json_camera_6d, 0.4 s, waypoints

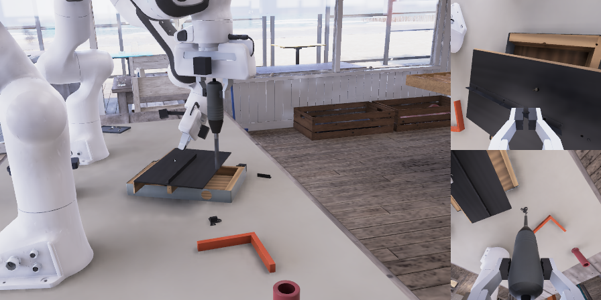R -24 -131 939, 3 95 31, 82 15 -55, 38. L -127 -12 1241, -40 91 -8, 3 9 100, 6. Camera 486, -4 -95 -31
{"right": {"position": [-0.024, -0.131, 0.939], "rotation": [0.567, -0.269, 0.778, 0.823, 0.153, -0.547], "gripper": 0.038}, "left": {"position": [-0.127, -0.012, 1.241], "rotation": [-0.916, -0.396, 0.062, 0.026, 0.095, 0.995], "gripper": 0.006}}

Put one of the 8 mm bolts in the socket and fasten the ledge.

{"right": {"position": [-0.024, -0.133, 0.939], "rotation": [0.568, -0.269, 0.778, 0.823, 0.151, -0.548], "gripper": 0.000}, "left": {"position": [-0.137, -0.007, 1.237], "rotation": [-0.807, -0.321, 0.496, 0.514, 0.031, 0.857], "gripper": 0.008}}
